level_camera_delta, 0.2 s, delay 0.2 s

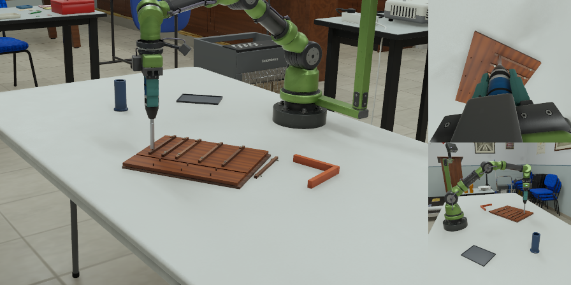R -154 437 1563, 0 100 0, -22 0 98, 37. Camera 598, 1 33 94, 100 -2 0

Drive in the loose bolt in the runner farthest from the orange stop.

R500499500500500500463
